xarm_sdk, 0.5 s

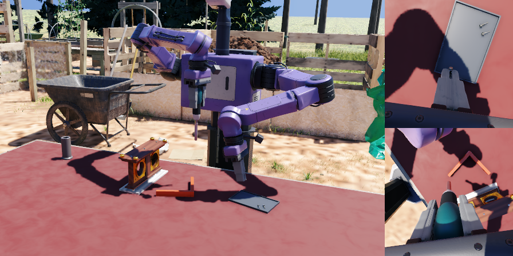R 450 75 307, 0 0 -100, 98 -18 0, 35. L 460 259 68, -1 24 -97, 100 -4 -2, 2. Base. Camera 1642 650 593, -86 -43 -27, -45 89 2
right.set_servo_cartesian([449.6, 75.2, 306.9, -180.0, 0.0, 79.6])
right.set_gripper_position(313)
left.set_servo_cartesian([460.3, 259.1, 67.6, -179.0, -13.7, 87.5])
left.set_gripper_position(19)
base.move(0.0, 0.0, 0.0)

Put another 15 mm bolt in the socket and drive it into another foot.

right.set_servo_cartesian([449.4, 74.7, 307.8, -180.0, -0.1, 79.6])
right.set_gripper_position(224)
left.set_servo_cartesian([458.4, 240.4, 84.0, -179.0, -23.8, 108.6])
left.set_gripper_position(39)
